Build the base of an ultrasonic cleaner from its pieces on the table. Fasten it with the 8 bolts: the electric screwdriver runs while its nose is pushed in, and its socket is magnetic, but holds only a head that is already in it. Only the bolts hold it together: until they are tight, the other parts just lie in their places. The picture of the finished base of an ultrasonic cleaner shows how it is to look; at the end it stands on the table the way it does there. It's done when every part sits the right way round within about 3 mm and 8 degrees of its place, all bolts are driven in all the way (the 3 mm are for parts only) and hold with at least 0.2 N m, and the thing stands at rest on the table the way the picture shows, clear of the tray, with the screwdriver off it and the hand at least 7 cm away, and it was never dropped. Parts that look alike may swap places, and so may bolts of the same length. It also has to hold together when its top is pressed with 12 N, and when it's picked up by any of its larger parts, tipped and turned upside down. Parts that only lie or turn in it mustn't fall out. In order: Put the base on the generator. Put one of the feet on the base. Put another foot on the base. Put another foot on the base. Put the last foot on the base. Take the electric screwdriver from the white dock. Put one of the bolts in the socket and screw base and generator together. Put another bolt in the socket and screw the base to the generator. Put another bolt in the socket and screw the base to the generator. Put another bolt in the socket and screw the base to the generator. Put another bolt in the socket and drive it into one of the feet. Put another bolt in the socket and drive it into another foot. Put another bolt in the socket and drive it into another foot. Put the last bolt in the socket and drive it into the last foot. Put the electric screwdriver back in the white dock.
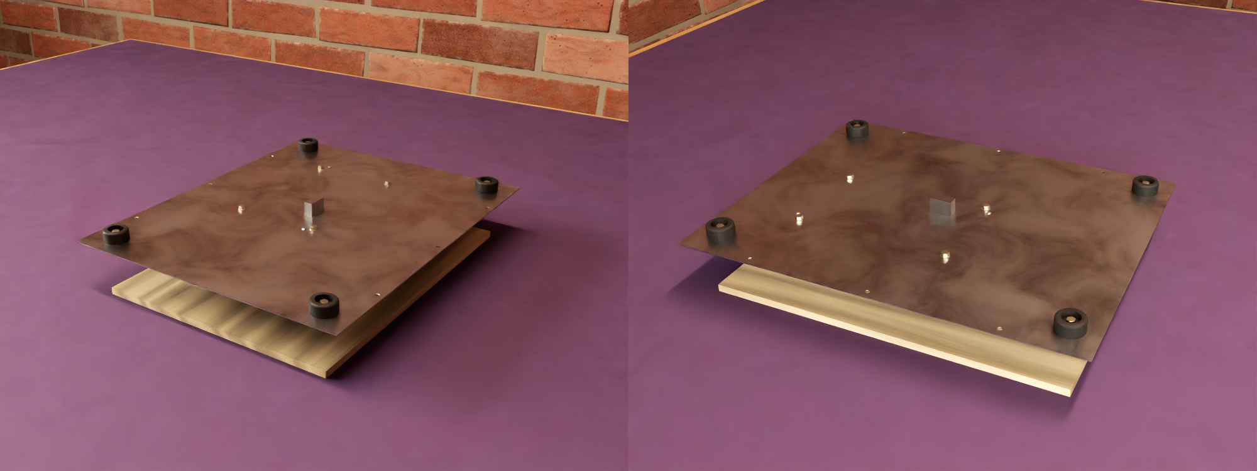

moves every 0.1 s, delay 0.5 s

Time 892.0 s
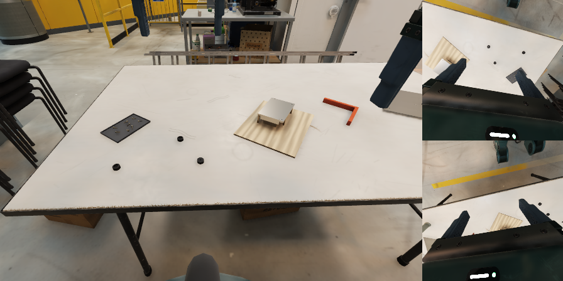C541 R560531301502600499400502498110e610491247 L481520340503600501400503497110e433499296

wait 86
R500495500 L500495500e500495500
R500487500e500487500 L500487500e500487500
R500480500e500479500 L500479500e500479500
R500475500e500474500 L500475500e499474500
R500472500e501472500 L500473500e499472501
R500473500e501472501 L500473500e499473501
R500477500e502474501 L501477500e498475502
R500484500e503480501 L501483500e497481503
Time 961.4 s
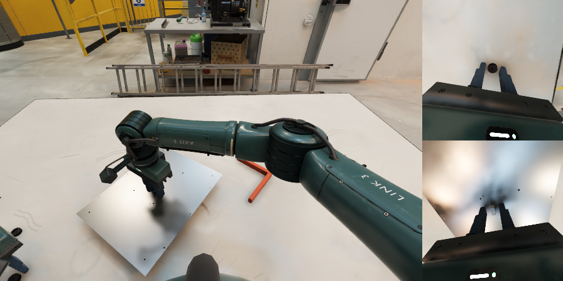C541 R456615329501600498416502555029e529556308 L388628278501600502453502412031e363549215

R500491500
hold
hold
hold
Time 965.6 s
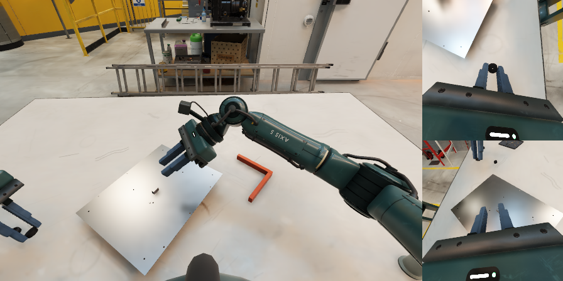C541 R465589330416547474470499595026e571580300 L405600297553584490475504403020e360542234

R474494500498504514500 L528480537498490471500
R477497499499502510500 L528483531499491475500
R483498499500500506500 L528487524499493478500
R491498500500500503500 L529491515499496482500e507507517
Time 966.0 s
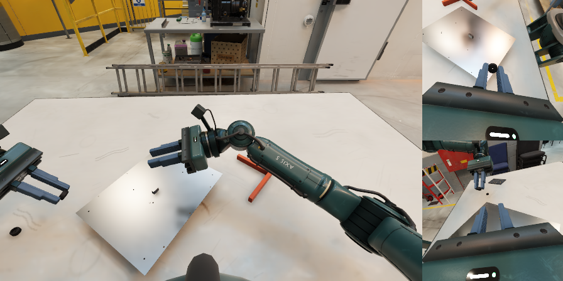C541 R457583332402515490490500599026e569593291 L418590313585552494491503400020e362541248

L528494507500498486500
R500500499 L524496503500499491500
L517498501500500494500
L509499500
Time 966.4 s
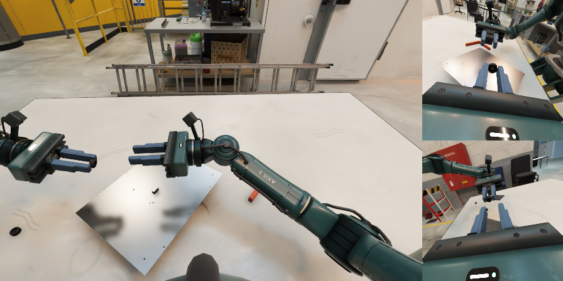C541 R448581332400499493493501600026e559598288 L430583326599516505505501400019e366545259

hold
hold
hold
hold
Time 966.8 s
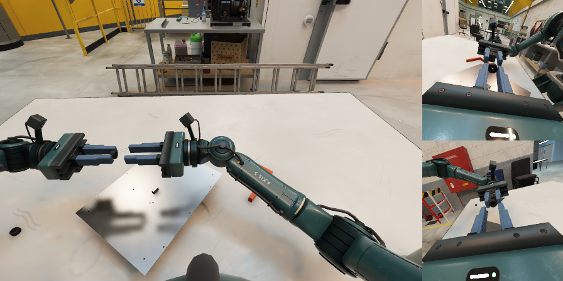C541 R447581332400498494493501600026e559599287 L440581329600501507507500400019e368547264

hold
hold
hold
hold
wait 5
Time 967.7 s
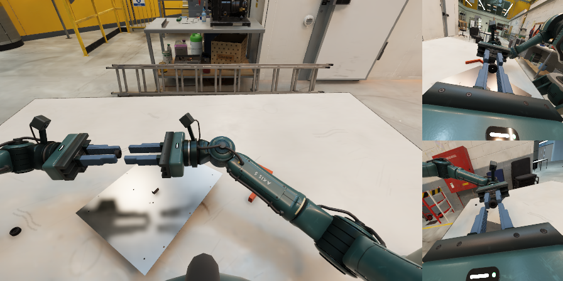C541 R447581332400498493493501600026e559599287 L441581328600500506506500400019e368547264

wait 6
R499500500
R495501500
R492501500
R490501500
R491501501
R493500501
R496500500
hold
hold
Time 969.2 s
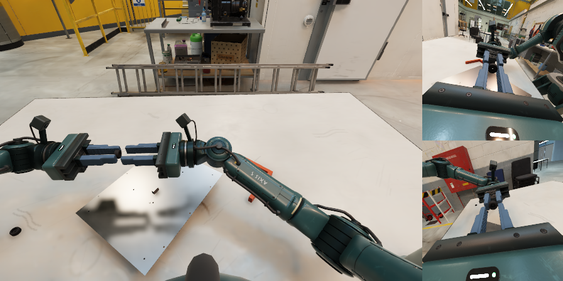C541 R444581332400498493493501600026e556598288 L441581328600500506506500400019e368547264

R500500500500500500483
hold
hold
hold
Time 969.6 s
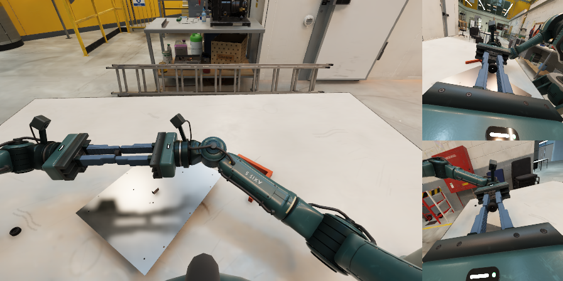C541 R442582332400498493493501600026e555598288 L441581328600500506506500400019e368547264

hold
hold
hold
hold
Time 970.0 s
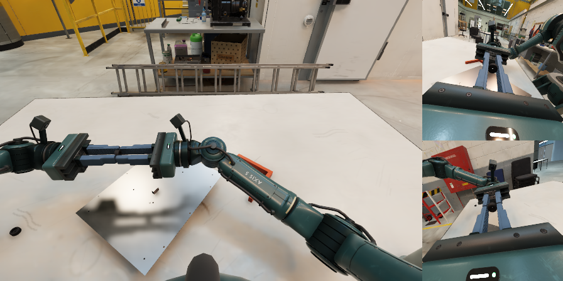C541 R442582332400498493493501600020e555598288 L441581328600500506506500400019e368547264

hold
hold
hold
L500500500500499500500
hold
hold
L500500501
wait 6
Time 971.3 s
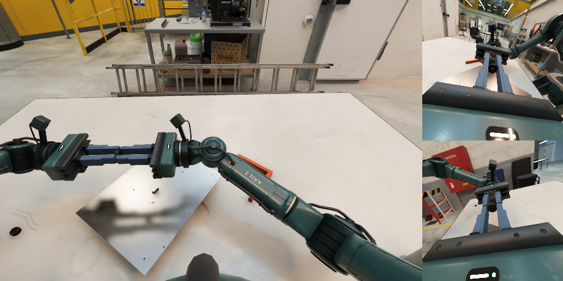C541 R442582332400498493493501600020e555598288 L441581328600500507507500400019e368547264

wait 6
L500500500500500500514
L500500500500500500510
hold
L500500500
hold
hold
hold
hold
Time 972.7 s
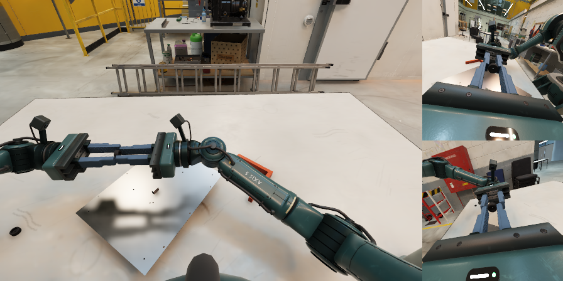C541 R442582332400498493493501600020e555598288 L441581328600500507507500400029e368548264

R502500501 L499500500500500500505
R507500501 L495500500
R512500501 L489500499
R514500500 L481500499
R513500498500499499500 L476500499
R509503494500500494500 L479500499
R503505488501500488500 L485501499500500501500
R502509480501499479500e521475521 L489503498500500504500
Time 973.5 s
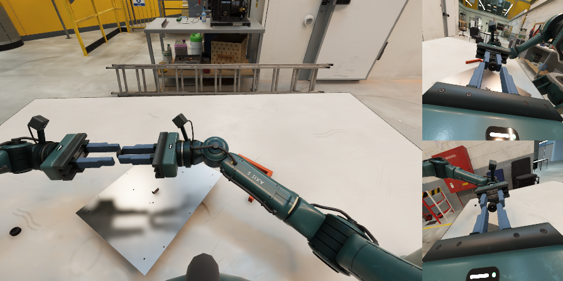C541 R445582332400499494494501600020e557598288 L438581328600500507507500400034e368547263

R504513474501499473500 L488506495500500509500e496492492
R506514471501500471500 L480511491499500517500
R507514471501500470500 L471515487499500524500
R507514471501500469500 L466519485499500528500
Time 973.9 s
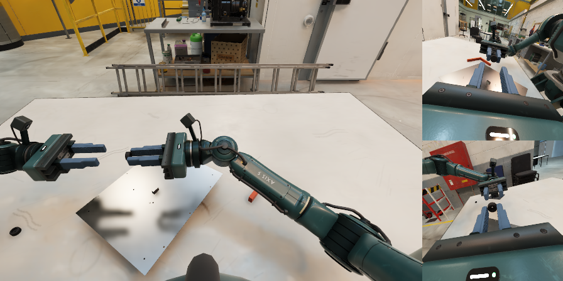C541 R449583330400507494494501600020e563596290 L430581328600501507507500400034e367548261

R508513471501500470500 L464519484499500529500
R509512471501501470500 L462518484499500529500
R509511472501501470500 L462518484499500529500
R509510471501500469500 L461518484499500530500
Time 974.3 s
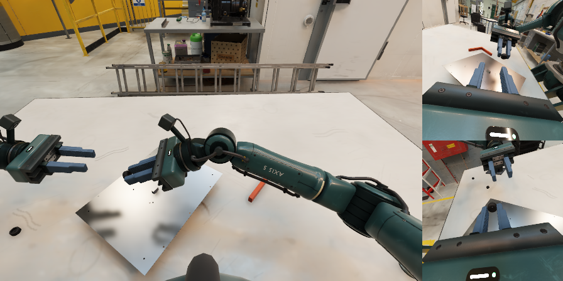C541 R451588318412547493493502600020e569581300 L421585324597524507507501400034e364543255

R510510471501500470500 L461517484498500530500
R511510471501500470500 L460516484498501530500
R510510472501500471500 L459516485499501529500
R508512476501500476500 L458515485499500529500
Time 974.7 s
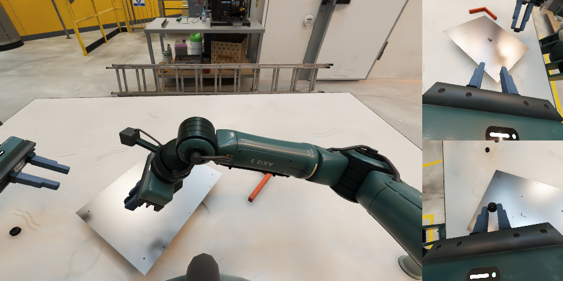C541 R454593305441581496495502600020e559567308 L406593317578563507506502400034e362541245

R507514482500500482500 L460515485499500529500
R504514491500500490500 L465516486498500526500
R501512497 L471517489498500521500
R500508499 L480521492499500515500
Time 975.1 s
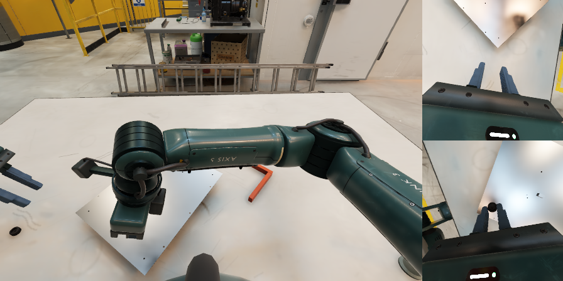C541 R458598293482598497496502600020e540556310 L389600311544590505505503400034e361541237

L489523495500500509500
L495520498
L499514500
hold
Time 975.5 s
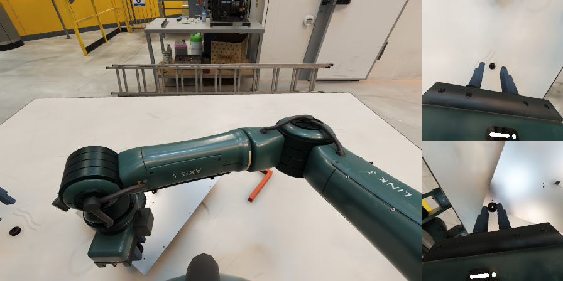C541 R460604288499600498497502600020e532555309 L374607305508600503504503400034e361542233

L500502500
L500500500
hold
hold
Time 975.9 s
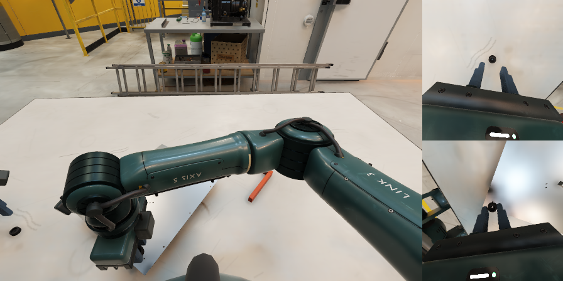C541 R460604288499600498497502600020e532556309 L371616304500600503504503400034e361543233

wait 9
R500502500
R501506501
R502511501
R502515500
R502515500
R501513500
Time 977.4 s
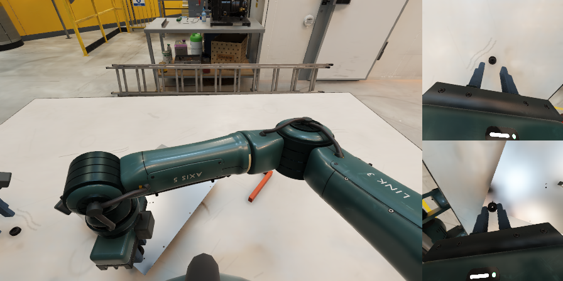C541 R460604288499600498497502600020e532556309 L371616304500600503504503400034e361543233

R500509500
R500505500
R500503500
hold
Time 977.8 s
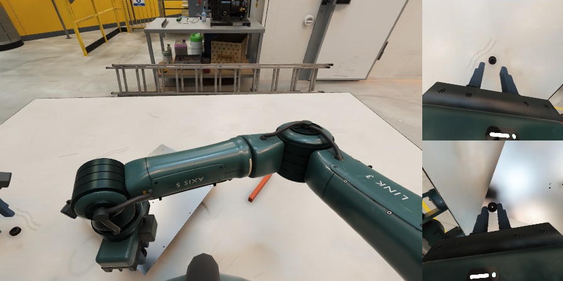C541 R460610288499600498497502600020e533559308 L371616304500600503504503400034e361543233

hold
hold
hold
hold
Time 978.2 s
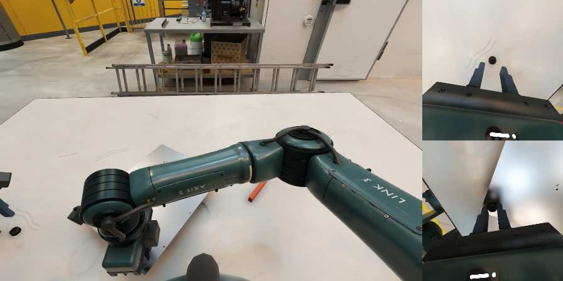C541 R461613288499600498497502600020e533560308 L371616304500600503504503400034e361543233

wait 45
R500501500499500500515 L500500500500500500503
R500501500499500500510 L500504500
R500501500500500500500 L500509500500500500496
L500514500
L501519500
L501520500
R500499500 L500517500
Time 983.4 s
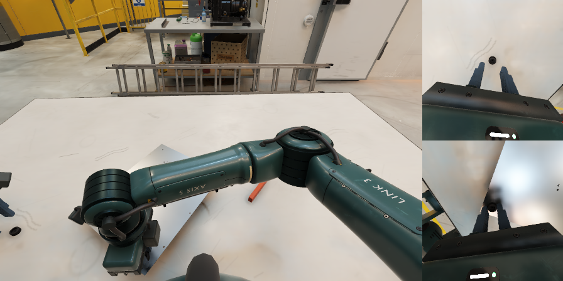C541 R461613288499600497497503600028e533560308 L371616304500600503504503400037e360543234

R500497500 L500512500
R500494500500500500504 L500507500
R500486500 L500503501
R500478500 L500502501500500500478
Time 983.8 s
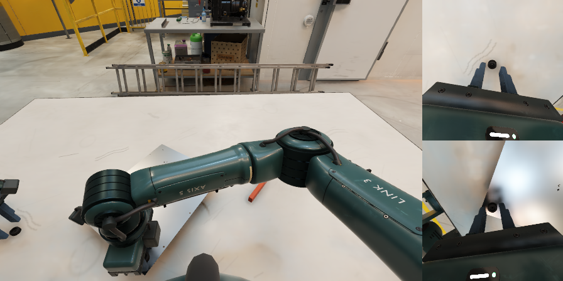C541 R461613288499600497497503600030e533560308 L371624304500600503504503400031e361543236

R500477500
R500482500
R500489500
hold
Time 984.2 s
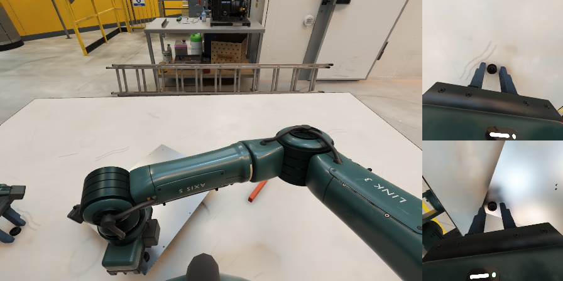C541 R461610288499600497497503600034e533559309 L371627304500600503504503400031e361543238

R499499501
hold
hold
hold
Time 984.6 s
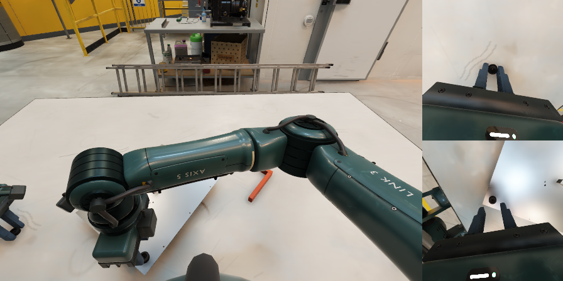C541 R461602288499600498497502600034e533555309 L371627304500600503504503400020e361543238

hold
hold
hold
hold
hold
hold
R500500500
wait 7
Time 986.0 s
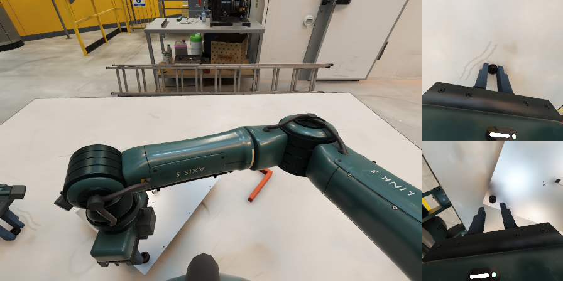C541 R461602288499600497497503600034e533555309 L371627304500600503504503400019e361543238

hold
R500499500 L500500501
R500493500 L500495501
R500485500 L500486501
R500476500e499483502 L500475500
R500469500e499472503 L500468499
R500466500 L503467500e500499492
R499466500e499469500 L508469501
R500466501e500466499 L518474503e500495504
R502469501e503465498 L528482505
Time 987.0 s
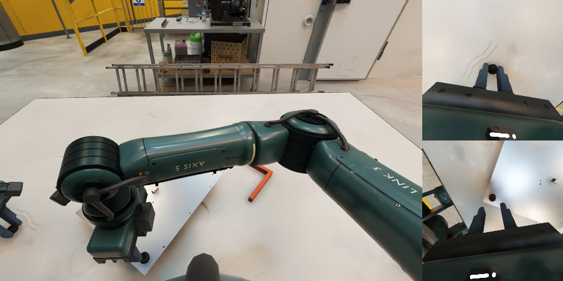C541 R461596288499600497497503600034e533551310 L371621304500600503504503400019e361543235

R506471501e508470498 L538488507
R513473501 L546488509
R525482501 L551492508
R536490502 L552493508
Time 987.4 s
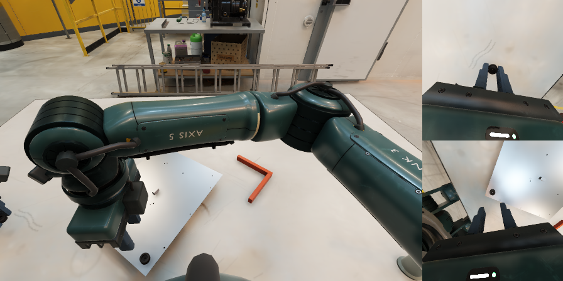C541 R461583288499600498497502600034e532538310 L375609305500600503504503400019e360542234

R545495502 L552493508e507490535
R550499502 L549495508
R552501503e554497498 L542501508
R553502503e556495493 L531507506e510496526
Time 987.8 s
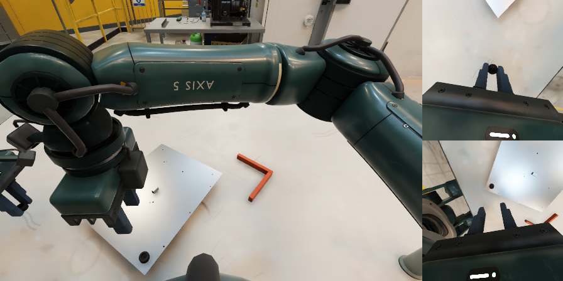C541 R467570289499600497497502600034e538527310 L394603308499600503504503400019e361540242

R553500502 L517509503
R553499501 L506510502
R552501501 L500508500
R552501502
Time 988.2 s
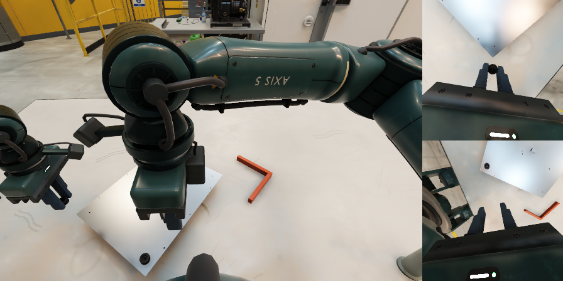C541 R487570290498600498497502600034e559527311 L414602311500600503504503400019e365539257

R552500503
R552500504
R552500506
R551501507
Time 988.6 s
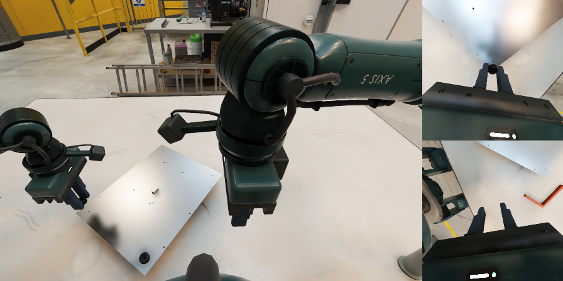C541 R510570290498600498497502600034e583529305 L419606312500600503504503400019e367538261

R552501507
R552500507
R552499505
R552499503
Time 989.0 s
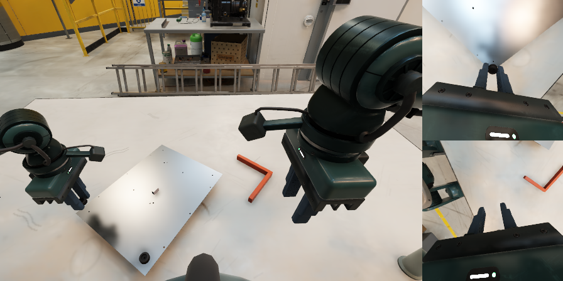C541 R533570292498600498497502600034e606534291 L419606312500600503504503400019e366538261

R553500501
R553500498
R553500497
R553500497
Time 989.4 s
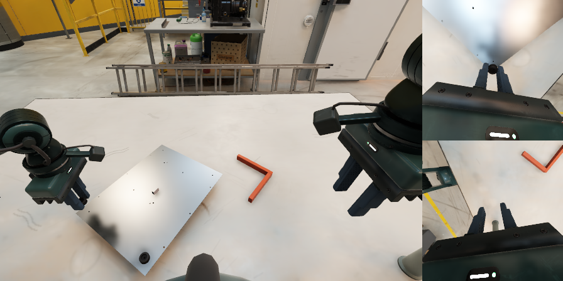C541 R555570295498600497497503600034e623538268 L419606312500600503504503400019e366538261

R552500498e502503459
R553500500
R552499501 L500500500
R552500502
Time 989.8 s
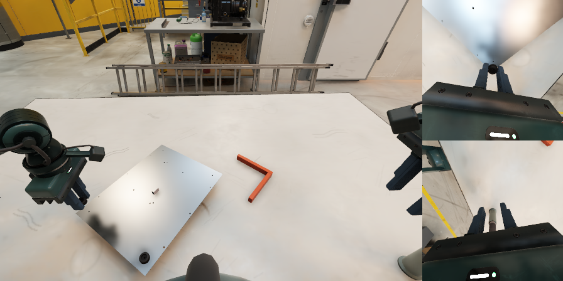C541 R578570294498600497497503600034e630539243 L419606312500600503504503400019e366538261

R552500502
R552500503e499502492
R552500503 Le501497501
R552500504
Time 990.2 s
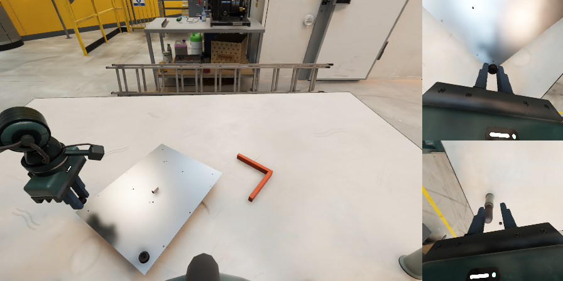C541 R601568294498600497497503600034e630539227 L419605312500600503504503400019e366538261

R552501504
R550501504
R547503504
R542506504
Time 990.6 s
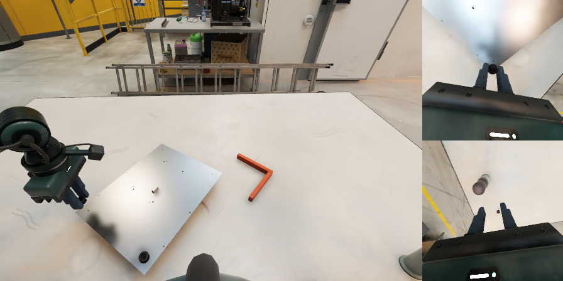C541 R623568295498600497497503600034e629539223 L419605312500600503504503400019e366537261

R531512503
R519518503
R509524502
R503528501
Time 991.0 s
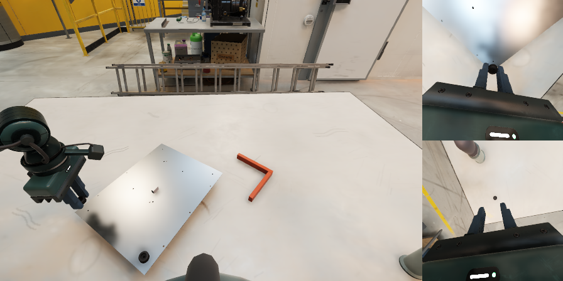C541 R645569296498600497497503600034e630538225 L419605312500600503504503400019e367537261

R500530501
R499530501e500503497
R499530500
R500529500
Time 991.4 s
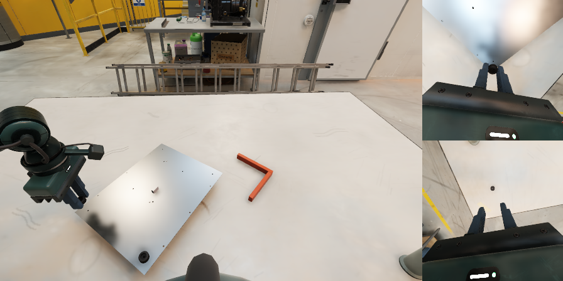C541 R655576296498600497497503600034e630538226 L419605312500600503504503400019e367537261

R500529500
R500529501
R500529501
R500529500
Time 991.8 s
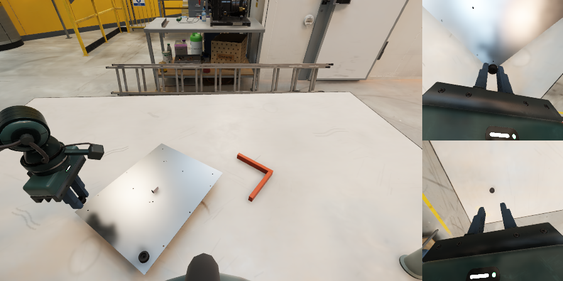C541 R655589296499600497497503600034e629538225 L419604312500600503504503400019e366536261

R500530500
R501528500
R501522499
R500514499
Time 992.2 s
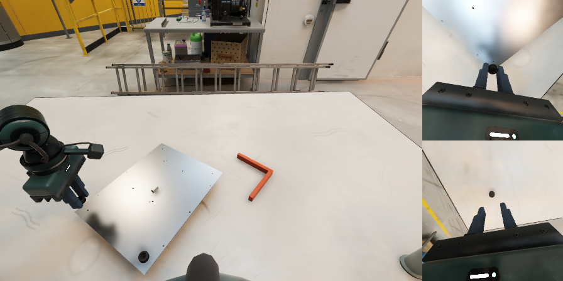C541 R655601297499600497497503600034e630538225 L419604312500600503504503400019e367536261

R500507500
R500502500
hold
hold
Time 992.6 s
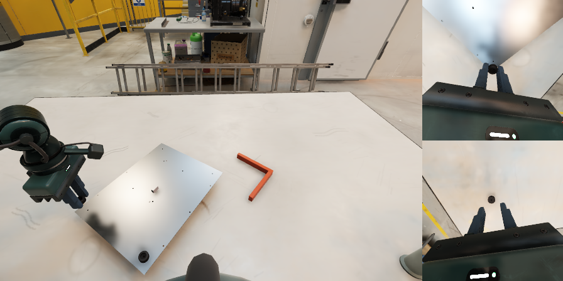C541 R655613296499600497497503600034e630538228 L419604312500600503504503400019e366536261

hold
hold
hold
hold
hold
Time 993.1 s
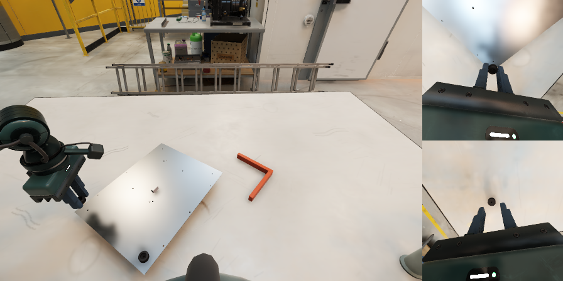C541 R655615296499600497497503600034e630538228 L419604312500600503504503400019e367536261

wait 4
L500501500
L500505500
L500510500
L500514499
L500516498
L500514499
L500511499
L499507500
L499504500
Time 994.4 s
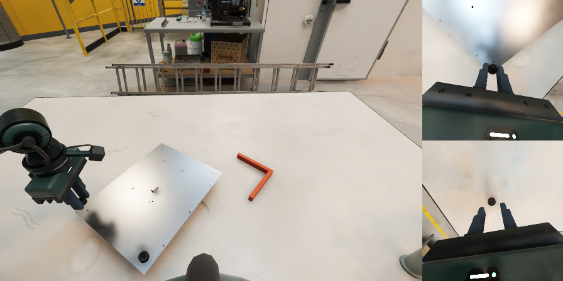C541 R655615296499600497497503600034e630538228 L419607312500600503504503400019e367538261

L500502500
hold
L500500500
hold
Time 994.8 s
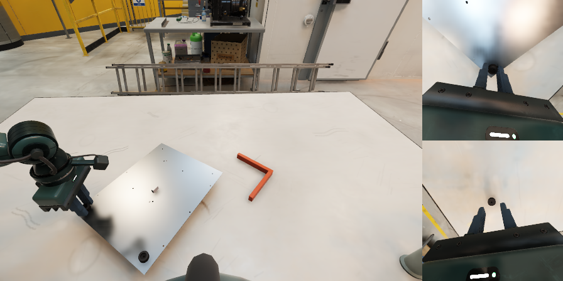C541 R655615296499600497497503600034e630538228 L419613311500600503504503400019e367539262

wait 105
R500500500500500500503
R500503500
R499508500500500500494
R499515499 L501501500
R499519499 L501501500500500500515
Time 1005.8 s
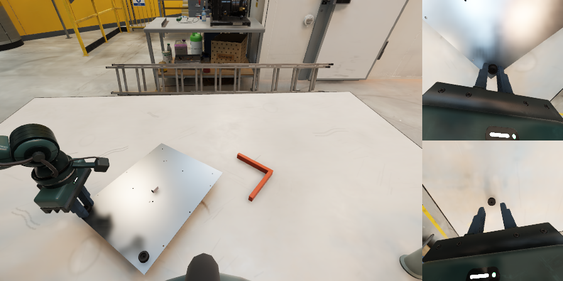C541 R655615296499600497497503600034e630538228 L419613311500600503504503400019e367539262

R500519499 L500500500500500500511
R500516499
R500512499
R500508500
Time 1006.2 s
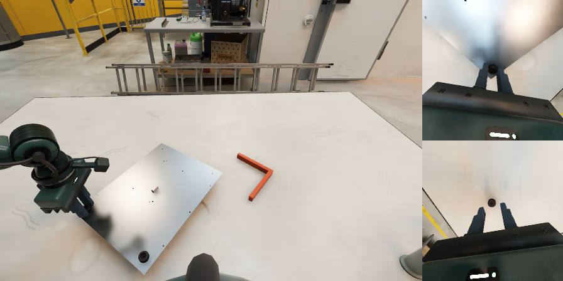C541 R655618296499600497497503600031e630539229 L419613311500600503504503400019e367539262

R500504500
hold
L501498501500500500504
L501494501500500500503
